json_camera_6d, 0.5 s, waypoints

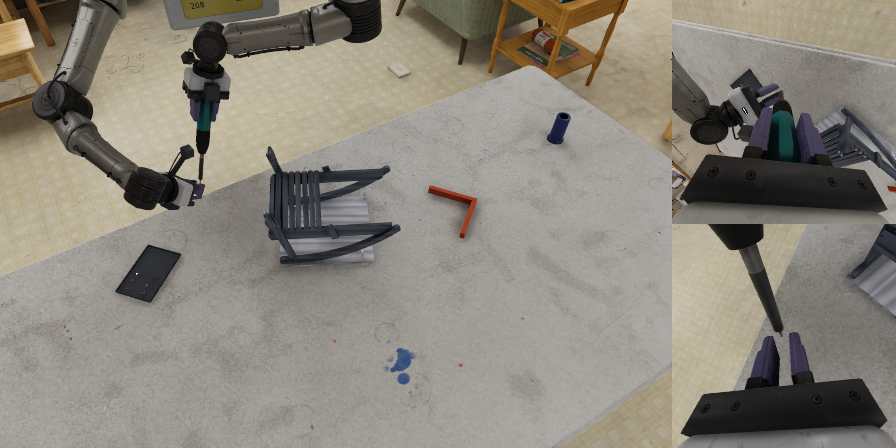R -353 -87 1308, 38 -5 92, 86 38 -34, 16. L -315 -262 1241, -25 78 58, 86 -10 51, 30. Base. Camera 1064, -2 -64 -77
{"right": {"position": [-0.353, -0.087, 1.308], "rotation": [0.332, -0.924, -0.189, 0.863, 0.378, -0.335], "gripper": 0.016}, "left": {"position": [-0.315, -0.262, 1.241], "rotation": [-0.449, -0.623, 0.641, 0.857, -0.096, 0.506], "gripper": 0.030}, "base": [0.000, 0.000, 0.000]}

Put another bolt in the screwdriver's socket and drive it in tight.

{"right": {"position": [-0.366, -0.038, 1.261], "rotation": [0.170, -0.985, -0.035, 0.942, 0.173, -0.289], "gripper": 0.013}, "left": {"position": [-0.278, -0.268, 1.216], "rotation": [-0.578, -0.593, 0.561, 0.786, -0.219, 0.578], "gripper": 0.000}, "base": [0.000, 0.000, 0.000]}
